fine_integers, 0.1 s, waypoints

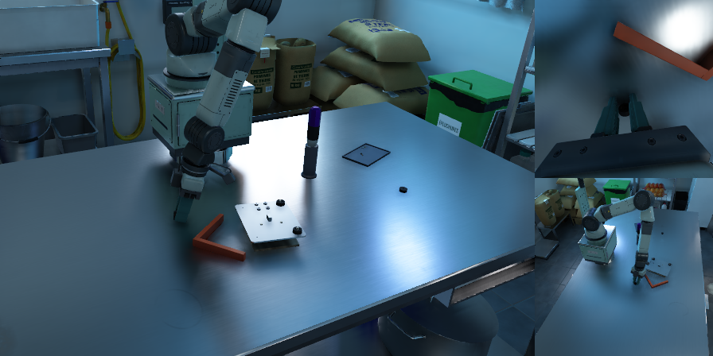R 338 -205 19, -9 -24 -97, 94 -34 0, 22. Camera 1450 -645 749, -75 47 -46, 50 86 6
33803,-20466,1903,24388,17060,-3179,2159

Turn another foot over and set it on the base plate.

34284,-20166,3687,24391,17056,-3169,1593
